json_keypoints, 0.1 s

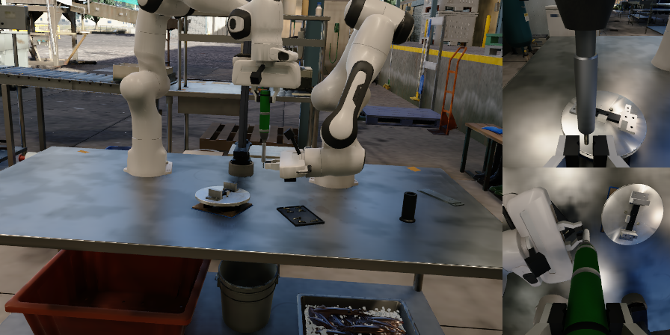R 430 98 1119, 0 2 -100, -26 -97 -2, 30. L 429 118 918, 0 -99 -10, -100 0 0, 10. Camera 1883 150 1309, -96 -6 -27, -7 100 4
{"right": {"points": [430.5, 95.5, 1239.3, 436.7, 121.6, 1119.8, 423.8, 73.4, 1119.0]}, "left": {"points": [429.6, 237.5, 930.7, 414.2, 118.2, 918.2, 444.3, 118.1, 918.2]}}

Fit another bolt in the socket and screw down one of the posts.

{"right": {"points": [416.9, 67.5, 1233.4, 418.5, 76.8, 1113.3, 413.2, 57.3, 1113.4]}, "left": {"points": [431.4, 256.2, 933.0, 416.3, 137.3, 917.0, 444.8, 137.0, 918.0]}}
